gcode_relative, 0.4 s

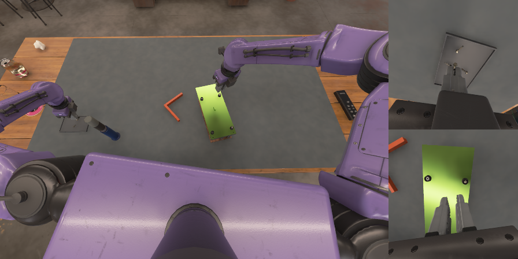R 539 -51 179, 9 11 -99, 59 -81 -3, 14. L 345 684 51, -9 23 -97, -96 -27 2, 2. Base. Camera 105 8 725, 36 5 -93, 14 -99 0

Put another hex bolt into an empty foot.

T1 G91 G1 X-70.3 Y50.6 Z8.0 A8.0 B-8.9 C8.5 S14.5
T2 G91 G1 X40.8 Y-72.4 Z17.0 A-7.2 B-0.3 C-7.9 S0.1
